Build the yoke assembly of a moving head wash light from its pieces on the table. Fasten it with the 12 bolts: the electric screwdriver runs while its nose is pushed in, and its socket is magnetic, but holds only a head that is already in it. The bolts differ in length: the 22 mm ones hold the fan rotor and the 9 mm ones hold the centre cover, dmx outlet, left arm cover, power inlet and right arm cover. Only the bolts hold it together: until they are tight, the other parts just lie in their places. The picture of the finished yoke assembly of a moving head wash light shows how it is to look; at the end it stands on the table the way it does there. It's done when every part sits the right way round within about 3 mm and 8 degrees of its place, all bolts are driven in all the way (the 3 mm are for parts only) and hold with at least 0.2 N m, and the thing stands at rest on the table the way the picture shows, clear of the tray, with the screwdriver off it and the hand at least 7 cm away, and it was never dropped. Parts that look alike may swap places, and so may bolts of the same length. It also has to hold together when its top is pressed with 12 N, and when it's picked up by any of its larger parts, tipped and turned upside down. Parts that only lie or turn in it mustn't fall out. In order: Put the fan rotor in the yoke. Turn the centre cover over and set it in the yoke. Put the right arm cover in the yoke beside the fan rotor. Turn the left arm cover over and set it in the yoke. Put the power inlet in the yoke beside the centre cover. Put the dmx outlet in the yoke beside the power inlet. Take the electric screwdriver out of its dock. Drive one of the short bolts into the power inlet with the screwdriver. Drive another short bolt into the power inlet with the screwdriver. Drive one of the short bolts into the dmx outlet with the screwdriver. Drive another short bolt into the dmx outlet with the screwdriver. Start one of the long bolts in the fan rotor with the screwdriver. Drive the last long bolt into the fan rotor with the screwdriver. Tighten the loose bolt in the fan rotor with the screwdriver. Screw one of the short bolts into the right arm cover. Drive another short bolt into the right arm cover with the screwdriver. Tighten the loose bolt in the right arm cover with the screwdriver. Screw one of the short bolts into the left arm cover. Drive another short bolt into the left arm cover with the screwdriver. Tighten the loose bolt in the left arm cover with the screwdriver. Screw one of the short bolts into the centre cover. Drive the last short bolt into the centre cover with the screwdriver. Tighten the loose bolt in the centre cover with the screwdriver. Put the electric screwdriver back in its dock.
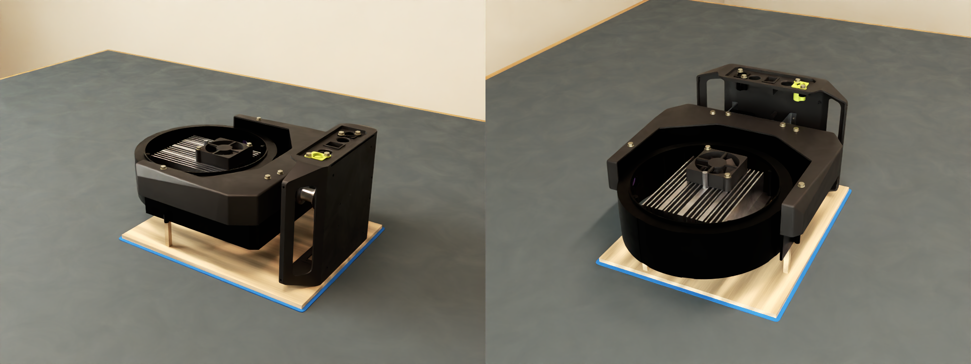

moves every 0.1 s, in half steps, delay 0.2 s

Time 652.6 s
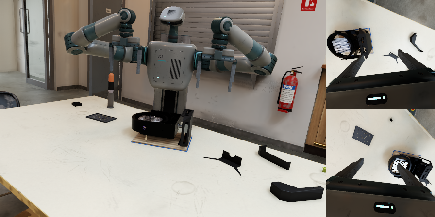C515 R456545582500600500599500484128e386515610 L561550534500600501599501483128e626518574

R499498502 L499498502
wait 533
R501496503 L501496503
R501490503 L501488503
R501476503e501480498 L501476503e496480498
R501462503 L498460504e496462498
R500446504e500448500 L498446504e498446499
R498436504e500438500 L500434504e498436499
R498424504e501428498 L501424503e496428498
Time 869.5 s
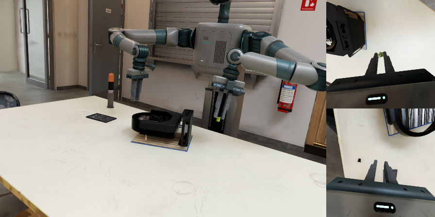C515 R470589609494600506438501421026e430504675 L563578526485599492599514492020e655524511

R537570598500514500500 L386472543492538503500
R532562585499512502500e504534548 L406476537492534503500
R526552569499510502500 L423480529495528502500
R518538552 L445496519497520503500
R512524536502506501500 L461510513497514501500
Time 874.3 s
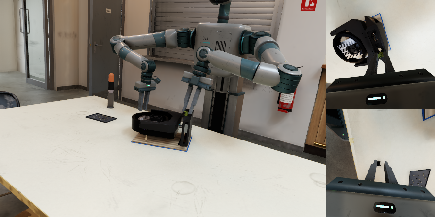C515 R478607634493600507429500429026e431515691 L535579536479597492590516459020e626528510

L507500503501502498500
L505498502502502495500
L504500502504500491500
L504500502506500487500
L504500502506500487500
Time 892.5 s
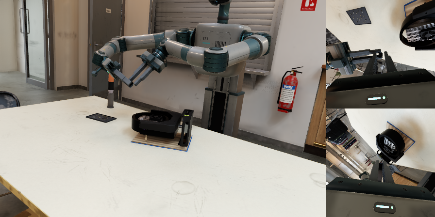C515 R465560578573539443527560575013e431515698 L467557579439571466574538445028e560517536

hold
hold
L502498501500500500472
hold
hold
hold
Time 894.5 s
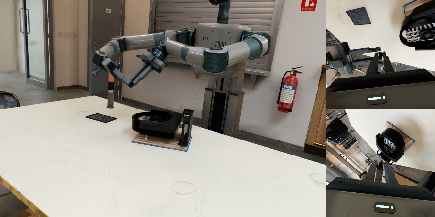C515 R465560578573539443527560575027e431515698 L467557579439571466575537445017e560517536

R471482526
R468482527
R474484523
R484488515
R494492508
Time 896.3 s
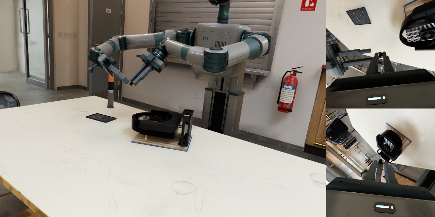C515 R458556583573539443527560575027e432512702 L467557579439571466575537445017e560517536

R498502528502482538500 L545508483526472496500e518516489
R497500536502476554500 L564514476536460494500e528506477
R494498543504470563500 L578518469544452491500e536502470
R488498545504464568500 L587520469546446490500e541492464
R486498546506462569500 L589520473547442488500e545498463
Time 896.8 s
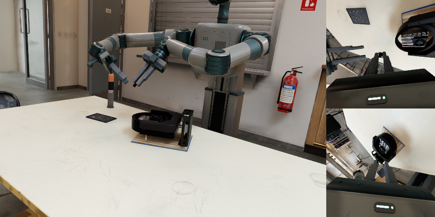C515 R457556588567556451504563577027e431506703 L475559576447578468584543466017e564519532

R483498547509458568500 L589518473545440488500e545486463
R484498550512456565500 L591516473543438487500e548490462
R484496550515454564500 L590514471542438486500e550480461
R485492548517452560500 L589516474538436484500e550470461
R486488546518452557500 L587516474535434481500e549470465
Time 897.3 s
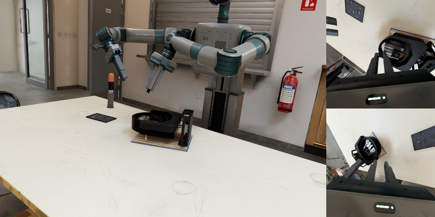C515 R454556598544585472453548574027e430498702 L493563570466591477590539518017e574517524

R486490546520452553500 L589518473533434480500e550482468
R485490542519458546500 L591520469530434478500e554482468
R489492534517464541500 L590516466526432477500
R493492525513472530500 L590514466522432475500e552486473
R498494519510480522500 L589516468521432474500e552480473
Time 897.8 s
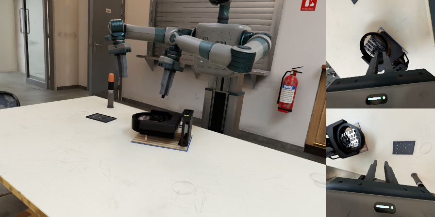C515 R450555608513599493418514556027e430491696 L511567564487599490573517566017e586512517

R500496511508488512500e499492482 L587516469517432473500
L583510472515432472500
L577506476512438473500e544498485
R502498501500500500500 L569506483511446476500e540482485
L556512488507458479500e532476488
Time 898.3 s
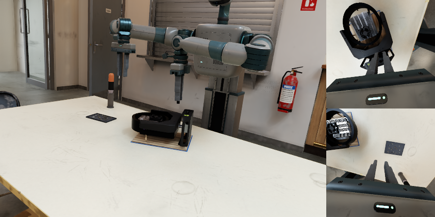C515 R449554610500600500411500546027e430489693 L529570557508600503533495594017e597510512

Re499508497 L541524492505468485500
L526528496504482491500
L516530499502490496500
L508520497
hold
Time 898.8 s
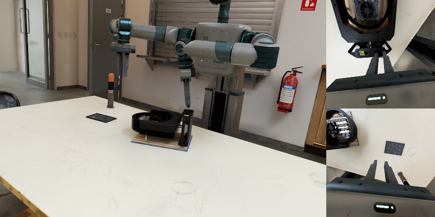C515 R449554611500600500411501546027e430490693 L538575555519598511506487599017e602509510

hold
hold
hold
R504498500
hold
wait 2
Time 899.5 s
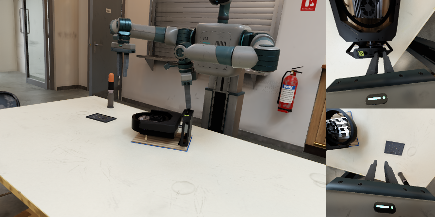C515 R449554610500600500411501546027e430490693 L538577554519598511505488599017e602510510

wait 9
L504502502
L504506502501502498500
L504510500
L503510499
hold
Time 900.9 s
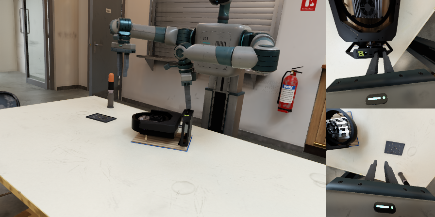C515 R449554610500600500411500546027e430490693 L538578554520597511506487599017e602511510

L503504499
L504498500
hold
hold
hold
hold
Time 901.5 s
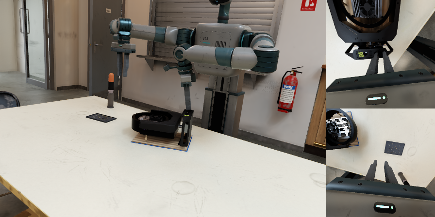C515 R449554610500600500411501546027e430490693 L538578554520597512506487599017e602511510

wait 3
L503500499498500499500
hold
L503500499497498501500
L501500498
L499500497
hold
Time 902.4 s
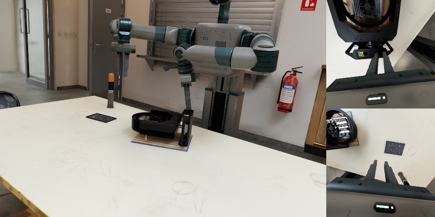C515 R449554610500600500411501546027e430490693 L538578554520597511505488599017e602511510

L497500497
L499500497499500502500
L501500498496500505500
L503502499493500510500
L503502499492500512500
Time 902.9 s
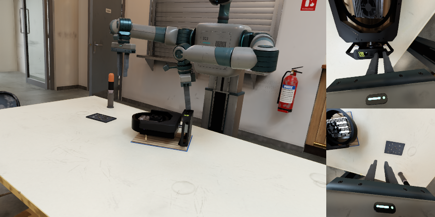C515 R449554610500600500411501546027e430490693 L538578554520597511505488599017e602511510

L503502499494500513500
L503502499494500513500
L503504499494500513500
L504504500494500513500
L504504500494500513500
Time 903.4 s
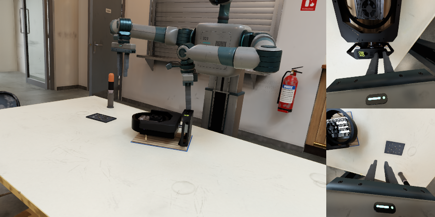C515 R449554610500600500411501546027e430490693 L538578554513599507506492600017e604511510

L504504500492500512500
L504504500493500510500
L504506500494500508500
L504506500497500507500
L504508500
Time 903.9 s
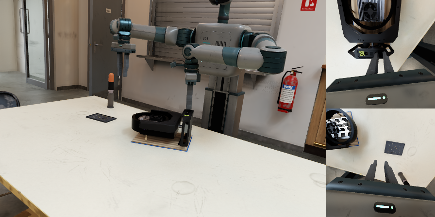C515 R449554610500600500411501546027e430490693 L538578554503600503506497600017e609511509

hold
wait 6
L503502499
L503498499
L503496499500500496500
L503494499501500492500
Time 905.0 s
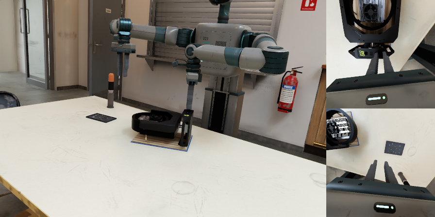C515 R449554610500600500411501546027e430490693 L538578554501600502506498600017e610511508

L503492499505500489500
L502492501506500487500
L502492501507500485500
L502494501507500485500
L502494501507500484500
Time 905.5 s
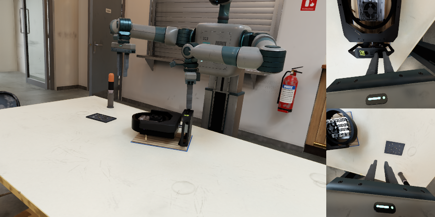C515 R449554610500600500411500546027e430490693 L538577554509600505506495600017e606510509

L502494501508500486500
L503494499508500488500
L503494499504500491500
hold
hold
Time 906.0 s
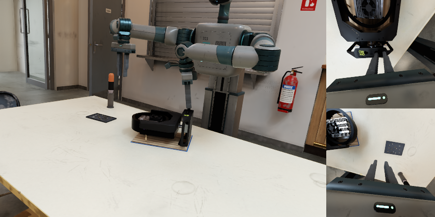C515 R449554610500600500411500546027e430490693 L538576554519598510505489599017e602510510

hold
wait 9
L504502502503500499500
L505506502
L505510502
L504510502503498499500
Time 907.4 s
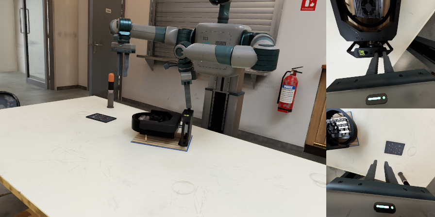C515 R449554610500600500411501546027e430490693 L538577554520597511505488599017e602510510

L501508503
L501506503
hold
L504504502
L504498502
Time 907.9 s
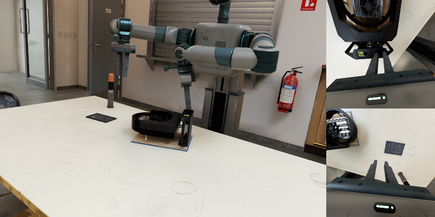C515 R449554610500600500411500546027e430490693 L538578554521597512504487599017e602511511

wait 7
L503500499501502498500
hold
L500500500
hold
L498500499
